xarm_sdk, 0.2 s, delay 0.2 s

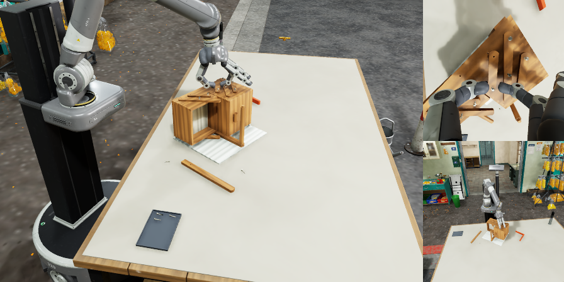R 520 305 198, 11 7 -99, 86 49 13, 16, tips 0 -21 158, 30 125 157, 0 19 160, -30 125 157. Base. Camera 1168 -934 855, -40 73 -55, 88 48 0
arm.set_servo_cartesian([519.8, 305.2, 197.6, 172.3, -0.2, 119.5])
arm.set_gripper_position(91)
arm.move_thumb(0.0, -20.5, 157.5)
arm.move_index(30.3, 124.6, 157.0)
arm.move_middle(0.0, 19.1, 160.4)
arm.move_ring(-30.3, 124.9, 156.9)
base.move(0.0, 0.0, 0.0)

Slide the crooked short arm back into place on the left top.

arm.set_servo_cartesian([519.9, 305.4, 194.6, 172.3, -0.2, 119.4])
arm.move_thumb(0.0, -20.4, 157.6)
arm.move_index(30.3, 124.7, 156.7)
arm.move_middle(0.0, 19.3, 160.3)
arm.move_ring(-30.3, 124.6, 157.1)
